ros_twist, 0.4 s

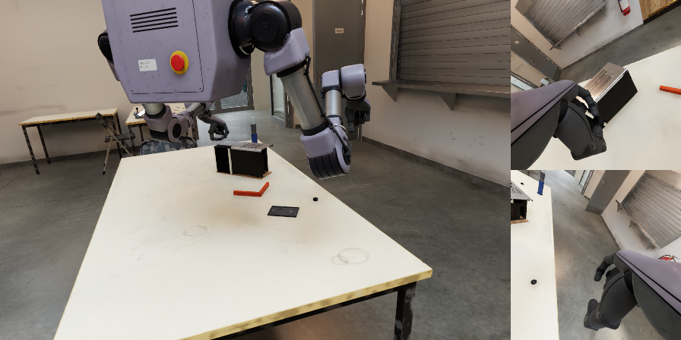R 480 -330 315, 1 0 -100, 100 0 1, 20, tips 15 22 109, 23 70 109, 5 44 74, -11 40 66, -27 38 59. L 628 312 223, 1 0 -100, -93 36 -1, 8, tips 16 -28 108, 22 -58 109, 5 -45 65, -12 -42 58, -28 -40 53. Base. Camera -687 -502 591, 85 41 -33, 41 -91 -7

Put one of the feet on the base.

right_twist: {linear: {x: 0.001, y: -0.002, z: 0.000}, angular: {x: 0.00, y: 0.00, z: 0.00}}
right_gripper: {position: 0.020}
right_thumb: {thumb_x: 0.000, thumb_y: 0.000, thumb_z: 0.000}
right_index: {index_x: 0.000, index_y: 0.000, index_z: 0.000}
right_middle: {middle_x: 0.000, middle_y: 0.000, middle_z: 0.000}
right_ring: {ring_x: 0.000, ring_y: 0.000, ring_z: 0.000}
right_little: {little_x: 0.000, little_y: 0.000, little_z: 0.000}
left_twist: {linear: {x: 0.000, y: 0.000, z: 0.000}, angular: {x: 0.00, y: 0.00, z: 0.00}}
left_gripper: {position: 0.000}
left_thumb: {thumb_x: 0.000, thumb_y: 0.000, thumb_z: 0.000}
left_index: {index_x: 0.000, index_y: 0.000, index_z: 0.000}
left_middle: {middle_x: 0.000, middle_y: 0.000, middle_z: 0.000}
left_ring: {ring_x: 0.000, ring_y: 0.000, ring_z: 0.000}
left_little: {little_x: 0.000, little_y: 0.000, little_z: 0.000}
cmd_vel: {linear: {x: 0.183, y: 0.186}, angular: {z: -0.101}}
